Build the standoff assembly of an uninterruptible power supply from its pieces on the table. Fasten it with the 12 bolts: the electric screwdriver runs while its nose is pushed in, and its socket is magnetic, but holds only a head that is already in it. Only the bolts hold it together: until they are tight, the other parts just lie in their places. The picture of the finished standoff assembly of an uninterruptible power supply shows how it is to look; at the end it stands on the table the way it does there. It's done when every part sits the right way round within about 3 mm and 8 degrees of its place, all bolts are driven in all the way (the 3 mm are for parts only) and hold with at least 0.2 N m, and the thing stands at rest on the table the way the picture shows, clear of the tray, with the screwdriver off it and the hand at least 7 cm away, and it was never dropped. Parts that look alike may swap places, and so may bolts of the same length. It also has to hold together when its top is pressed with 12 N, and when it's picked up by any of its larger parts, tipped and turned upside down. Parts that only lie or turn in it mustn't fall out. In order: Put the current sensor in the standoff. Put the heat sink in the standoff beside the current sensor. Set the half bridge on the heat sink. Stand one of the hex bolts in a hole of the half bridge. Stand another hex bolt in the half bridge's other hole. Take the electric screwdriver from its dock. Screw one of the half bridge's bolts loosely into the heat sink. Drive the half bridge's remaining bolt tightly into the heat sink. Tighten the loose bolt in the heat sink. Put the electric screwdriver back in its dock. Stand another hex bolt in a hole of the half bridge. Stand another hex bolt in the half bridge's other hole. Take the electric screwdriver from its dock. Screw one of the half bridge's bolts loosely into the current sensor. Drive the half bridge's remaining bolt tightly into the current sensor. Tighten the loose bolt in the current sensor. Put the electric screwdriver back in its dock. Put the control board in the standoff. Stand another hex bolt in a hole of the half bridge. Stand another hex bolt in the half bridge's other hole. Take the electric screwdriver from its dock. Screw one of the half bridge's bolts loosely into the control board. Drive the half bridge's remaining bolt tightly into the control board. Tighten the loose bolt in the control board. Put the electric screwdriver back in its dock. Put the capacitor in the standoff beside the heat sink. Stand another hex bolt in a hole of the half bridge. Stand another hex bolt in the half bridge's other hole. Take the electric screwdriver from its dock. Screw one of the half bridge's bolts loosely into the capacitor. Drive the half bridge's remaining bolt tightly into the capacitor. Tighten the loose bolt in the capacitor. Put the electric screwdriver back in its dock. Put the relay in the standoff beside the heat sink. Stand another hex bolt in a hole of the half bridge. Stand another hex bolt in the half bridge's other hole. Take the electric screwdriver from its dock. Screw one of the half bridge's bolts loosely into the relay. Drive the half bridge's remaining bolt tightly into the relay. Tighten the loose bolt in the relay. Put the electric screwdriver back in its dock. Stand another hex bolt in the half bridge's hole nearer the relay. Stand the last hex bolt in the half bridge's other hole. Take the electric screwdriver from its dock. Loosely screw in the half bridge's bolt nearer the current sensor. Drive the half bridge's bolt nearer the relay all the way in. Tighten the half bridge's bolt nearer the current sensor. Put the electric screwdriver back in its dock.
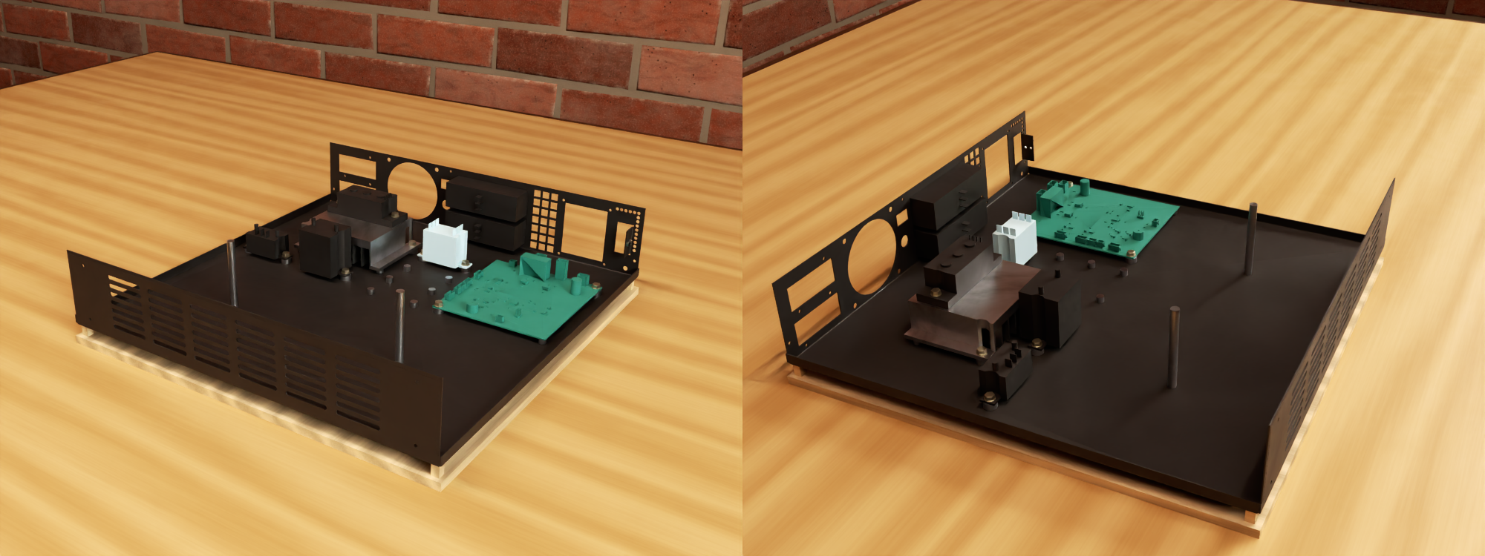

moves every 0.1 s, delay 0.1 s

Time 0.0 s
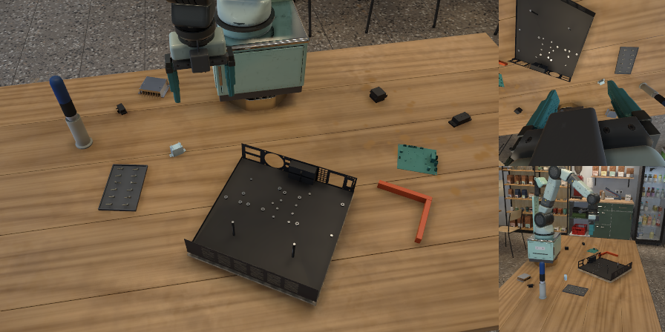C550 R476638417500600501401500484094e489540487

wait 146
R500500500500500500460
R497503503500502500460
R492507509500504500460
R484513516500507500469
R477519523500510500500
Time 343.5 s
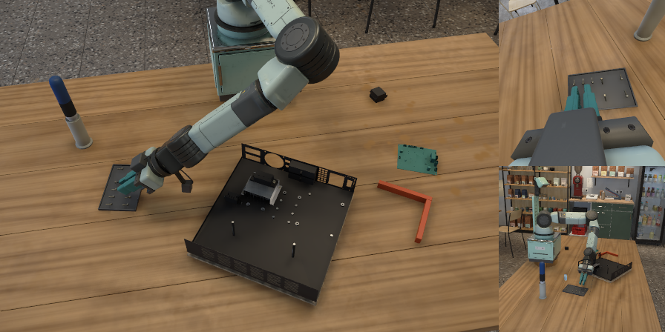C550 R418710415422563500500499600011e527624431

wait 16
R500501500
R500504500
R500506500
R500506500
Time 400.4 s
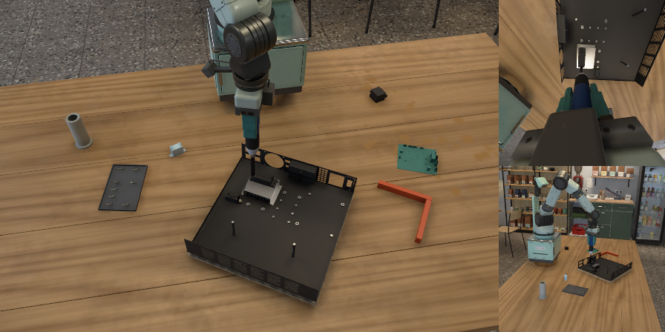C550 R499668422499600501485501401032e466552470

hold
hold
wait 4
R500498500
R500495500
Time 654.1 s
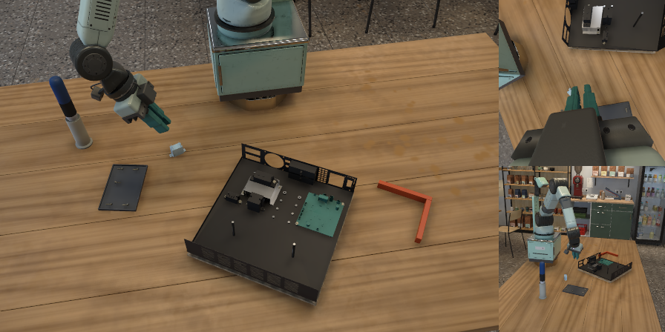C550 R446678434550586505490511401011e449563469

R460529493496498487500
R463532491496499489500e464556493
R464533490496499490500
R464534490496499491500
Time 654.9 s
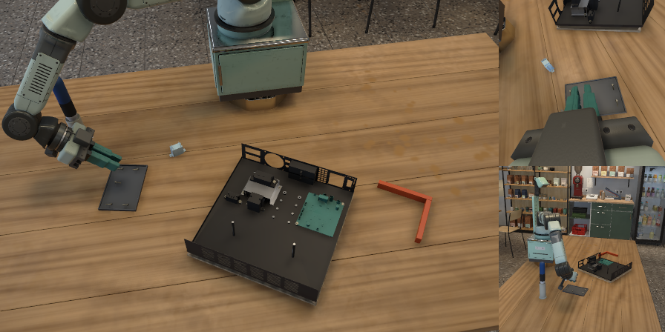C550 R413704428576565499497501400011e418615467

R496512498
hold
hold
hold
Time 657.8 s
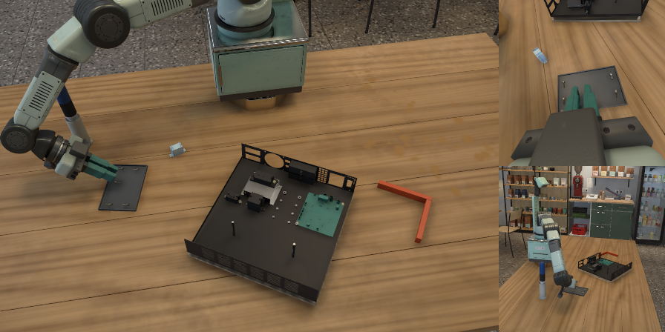C550 R411712427578563498497501400011e417626467

R500504500
R500505500
R500505500
R500505500
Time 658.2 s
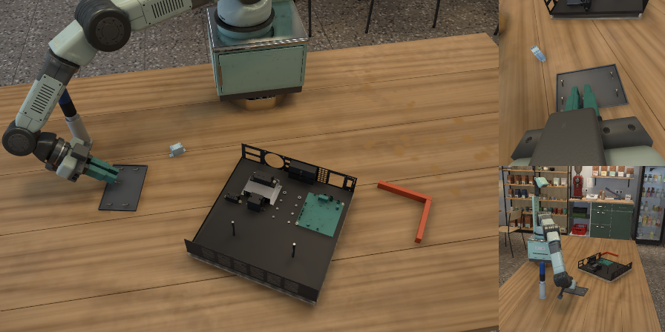C550 R411714427578563498497501400011e417628467

R500505500
R500505500
R500505500
R500505500
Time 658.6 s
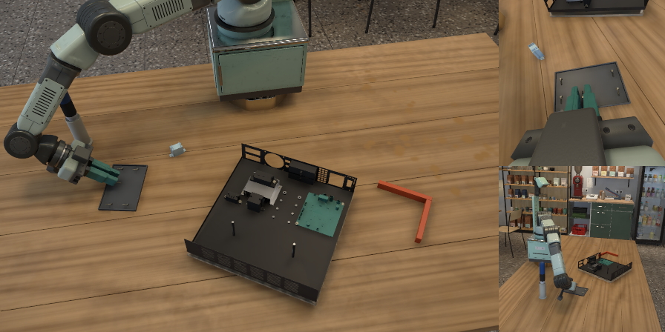C550 R411716427578563498497501400011e418631467

R500506500
R500506500
hold
R500500500
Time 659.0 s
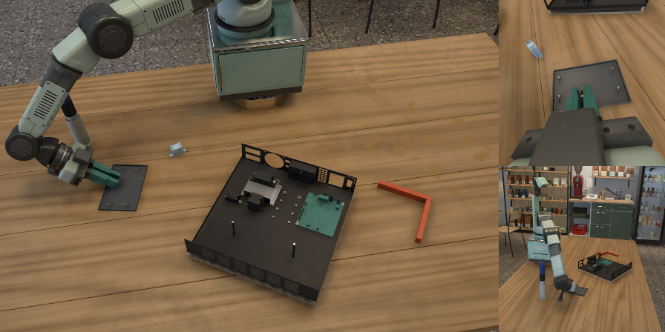C550 R411718426578562498497500400011e418633467

hold
hold
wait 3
R500500500500501500497
hold
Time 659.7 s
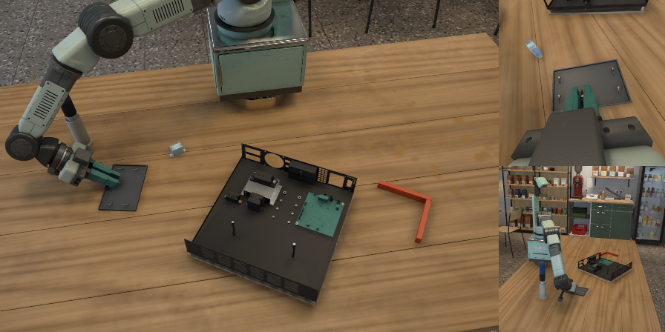C550 R411718426578563498497501400011e418633467

hold
R500500500500500500497
hold
hold
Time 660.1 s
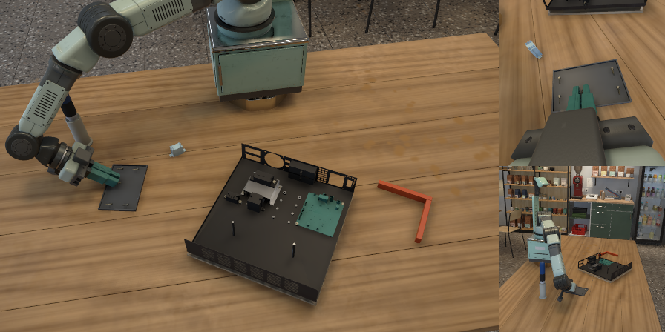C550 R411718426578563497496501400006e418633467

R500500500500500500507
hold
hold
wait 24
R500496500
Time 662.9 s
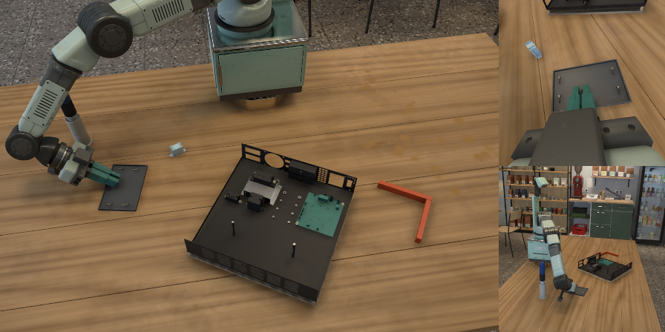C550 R411718426578563497496501400006e418633467

R501491500
R505483500504503501500
R511477500510509501500
R518480500517515502500
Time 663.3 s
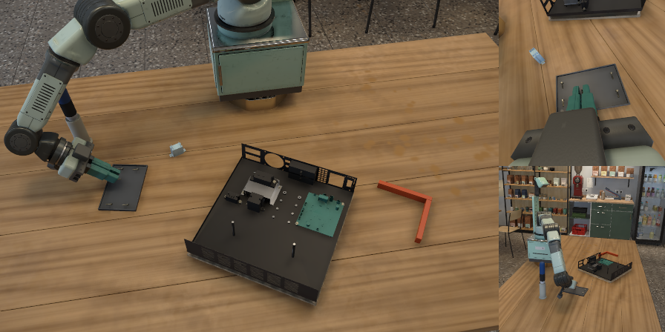C550 R412712426577563497492505400006e417627467

R524489500522520502500
R527494499524522502500
R528497499524523502500
R528497500524524502500
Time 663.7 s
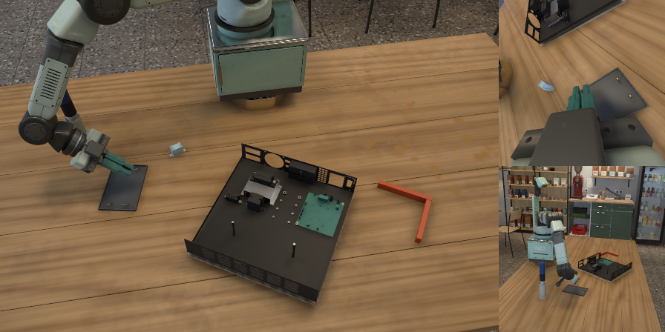C550 R421708426574567495466532411006e422609464

R528497500524524502500
R527497499522524501500e522478485
R527496499522524501500
R528496499523525501500
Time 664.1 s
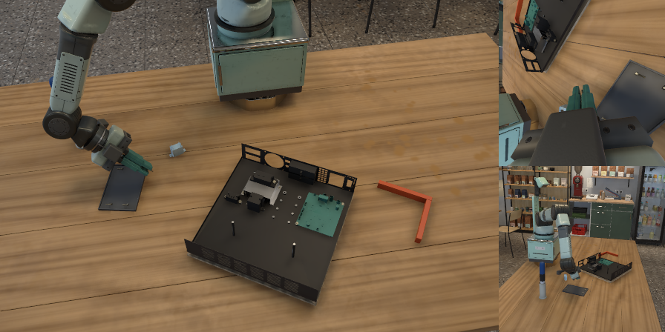C550 R435707426570571493435559452006e430598458

R527497500522525501500
R529497499521526501500
R528496499521526501500
R528496499521526500500
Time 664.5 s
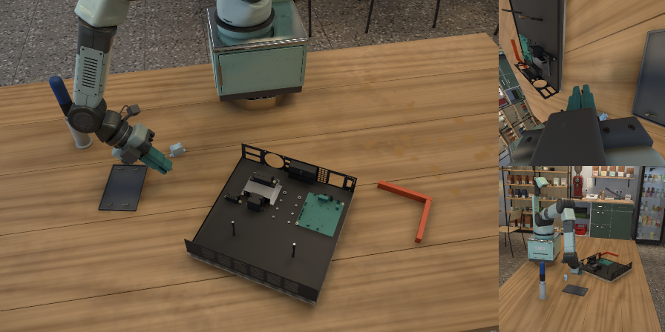C550 R448705426565575491425566501006e440590453

R527496499520526500500
R528496499520527500500
R528496500519527500500
R527497500519527500500
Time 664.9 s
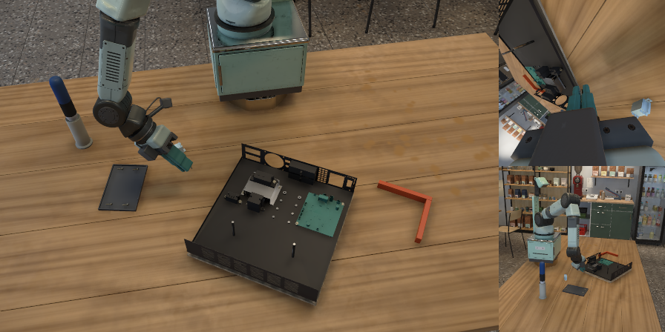C550 R460703425561579489435557550006e451583449

R528496499519528500500
R529496499518528499500e528488494
R527497500517528499500
R527497500517529499500
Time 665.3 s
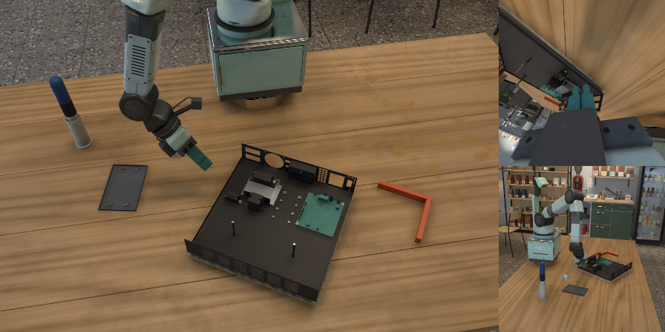C550 R473702425556582487465538586006e463577446

R527497499517529499500
R528497499517529499500
R528496499516529499500
R526498499514527498500
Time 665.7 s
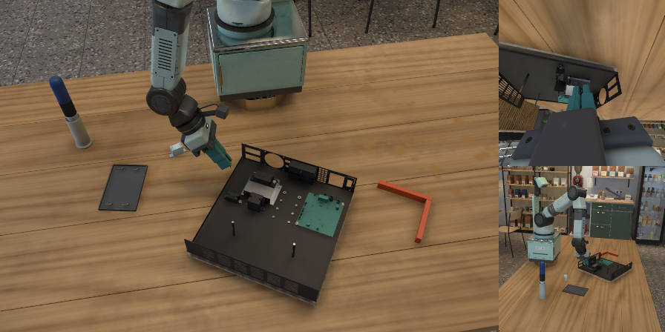C550 R485701425550585485508513599006e474573446

R524502499512524498500
R519507498508517499500
R513511498504509500500
R507509499
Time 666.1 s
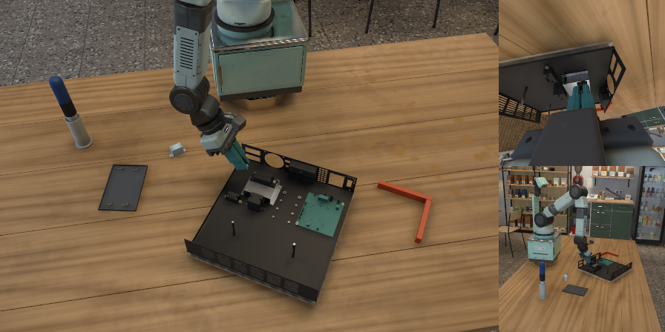C550 R494702424547587483537498593006e481571445

hold
hold
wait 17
R501501500
R502502499
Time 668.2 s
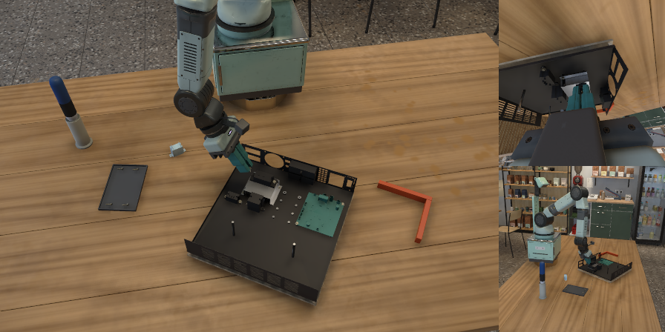C550 R495704424547587483539497592006e482573444

R503503499
R503504499
R503504499
R503503499
